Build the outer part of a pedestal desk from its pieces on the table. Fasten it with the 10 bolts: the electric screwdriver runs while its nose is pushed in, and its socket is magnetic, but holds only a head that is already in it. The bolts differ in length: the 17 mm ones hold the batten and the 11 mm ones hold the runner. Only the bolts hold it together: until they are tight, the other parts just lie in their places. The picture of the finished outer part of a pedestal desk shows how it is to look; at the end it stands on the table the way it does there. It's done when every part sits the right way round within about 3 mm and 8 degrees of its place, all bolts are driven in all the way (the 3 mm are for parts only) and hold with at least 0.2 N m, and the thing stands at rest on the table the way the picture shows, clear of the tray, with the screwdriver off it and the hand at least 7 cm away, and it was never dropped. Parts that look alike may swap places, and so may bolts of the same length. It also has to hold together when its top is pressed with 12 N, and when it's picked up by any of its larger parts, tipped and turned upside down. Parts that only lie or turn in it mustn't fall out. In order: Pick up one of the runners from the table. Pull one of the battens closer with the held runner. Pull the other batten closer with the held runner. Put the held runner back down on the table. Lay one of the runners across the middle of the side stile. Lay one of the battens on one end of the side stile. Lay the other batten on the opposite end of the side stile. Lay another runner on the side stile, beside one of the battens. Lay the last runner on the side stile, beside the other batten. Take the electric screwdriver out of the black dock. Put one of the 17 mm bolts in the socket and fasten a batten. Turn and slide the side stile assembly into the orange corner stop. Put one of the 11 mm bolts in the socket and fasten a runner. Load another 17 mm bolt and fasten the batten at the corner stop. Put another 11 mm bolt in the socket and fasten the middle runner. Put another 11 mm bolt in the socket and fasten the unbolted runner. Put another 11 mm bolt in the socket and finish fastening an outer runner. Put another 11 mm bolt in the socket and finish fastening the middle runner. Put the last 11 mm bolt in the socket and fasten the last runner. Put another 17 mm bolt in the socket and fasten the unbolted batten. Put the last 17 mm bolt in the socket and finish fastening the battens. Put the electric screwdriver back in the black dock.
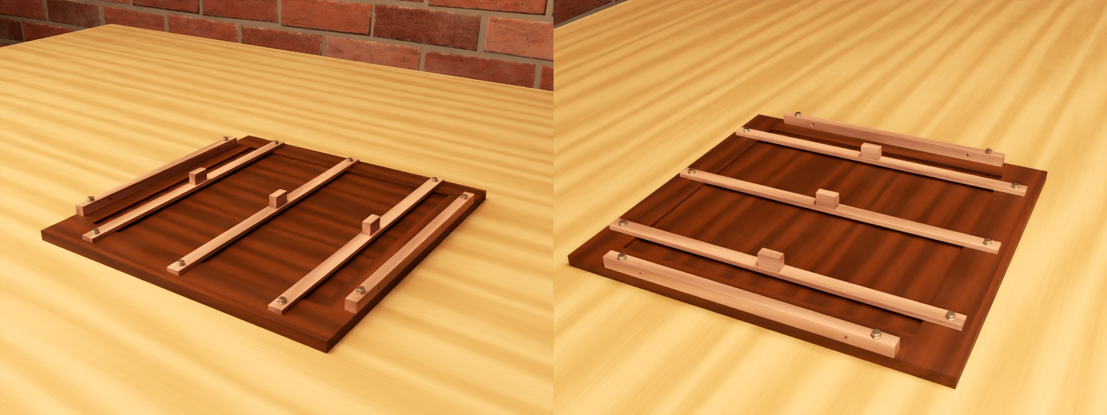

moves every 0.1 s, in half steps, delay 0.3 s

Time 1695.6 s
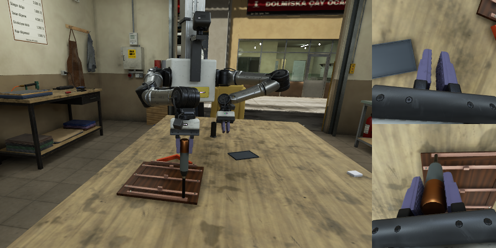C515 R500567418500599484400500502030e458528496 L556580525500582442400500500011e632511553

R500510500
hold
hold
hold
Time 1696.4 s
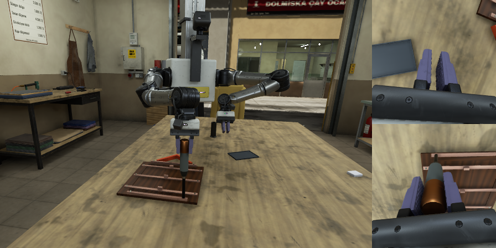C515 R500567418500599484400500502030e458528496 L556580525500582442400500500011e632511553

R501510501
hold
hold
R499510501
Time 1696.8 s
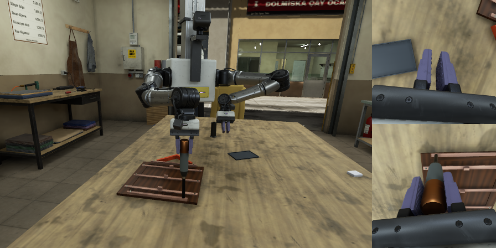C515 R500567418500599484400500502030e458528496 L556580525500582442400500500011e632511553

hold
hold
hold
hold
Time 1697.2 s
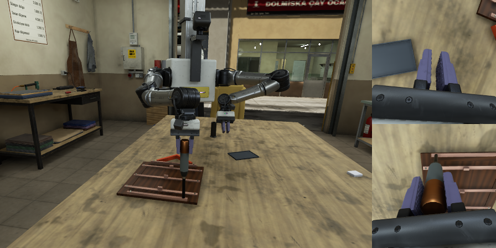C515 R500567418500599484400500501030e458528496 L556580525500582442400500500011e632511553

hold
hold
hold
hold
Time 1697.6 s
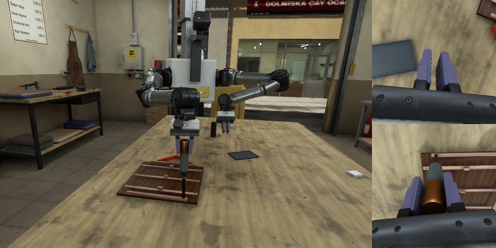C515 R500567418500599484400500502030e458528496 L556580525500582442400500500011e632511553

hold
hold
hold
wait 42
R501506501
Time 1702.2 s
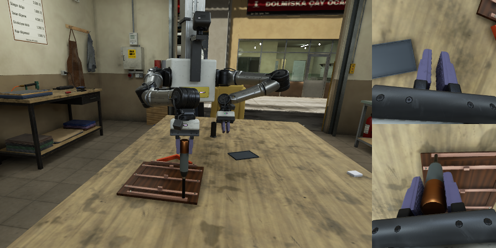C515 R500567418500599484400500502030e458528496 L556580525500582442400500500011e632511553

R503502503497500503500
R515500510494500510500
R531502519487502521500
R541506526483500528500
R547510528482500532500
R547514525482500532500
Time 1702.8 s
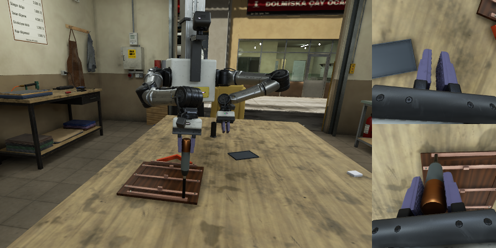C515 R503566420493598480400493502030e459528496 L556580525500582442400500500011e632511553

R548518524482500532500
R545522524483500531500
R544526526482500532500
R532516521486500525500
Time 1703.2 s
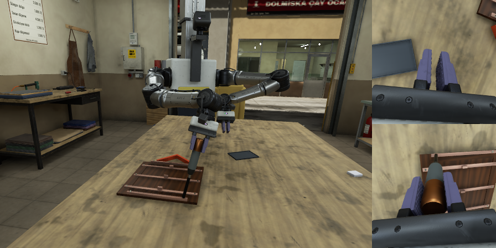C515 R513569425471590468404471505030e467529497 L557580525500582442400500500011e632511553

R515500510
R501488501
hold
R503494500
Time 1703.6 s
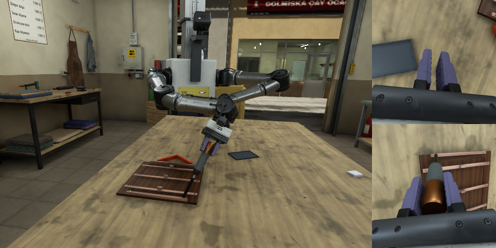C515 R520572430456580460411456508030e476531499 L557580526500582442400500500011e632511552

hold
hold
hold
hold
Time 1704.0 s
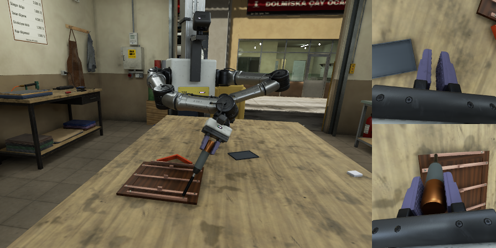C515 R520570430457581460411456508030e476530499 L556580525500582442400500500011e632511553

hold
R500496500
R500488500
R497476503499504499500
R491462510498506496500
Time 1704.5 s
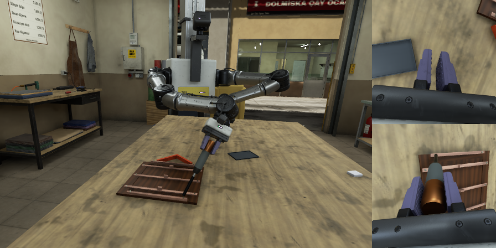C515 R520570429457581460411456508030e476530499 L556580525500582442400500500011e632511553

R480450520498510493500
R469440532498514490500
R460434542498520487500
R452434551498524485500e417474488
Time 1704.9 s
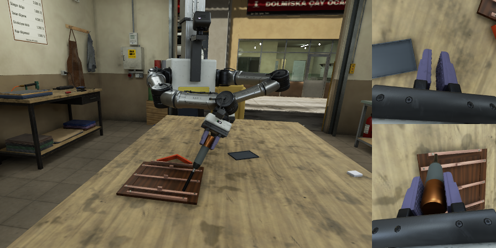C515 R518563432457582461410459512030e471528497 L557580525500582442400500500011e632511553

R447436560497526482500e409456489
R442440569499528480500e403446495
R438446573499530480500e404442500
R435460573500532482500e403444507
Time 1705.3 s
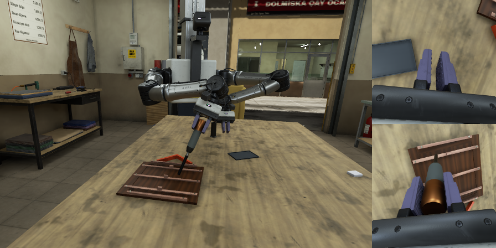C515 R509550442461585465409469527030e455523495 L556580525500582442400500500011e632512553

R432472576500534482500e403448516
R433478579502534480500e402442523
R431494581502536480500e403448529
R430506579502536483500e406454534
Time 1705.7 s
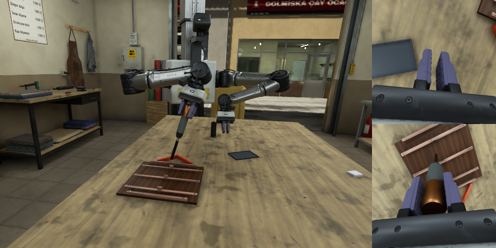C515 R496541457467590472413483547030e435512496 L556579525500582442400500500011e632511553

R433512579502536483500e410452541
R434524575503534484500e413474544
R434534572505534486500
R438540570505534486500
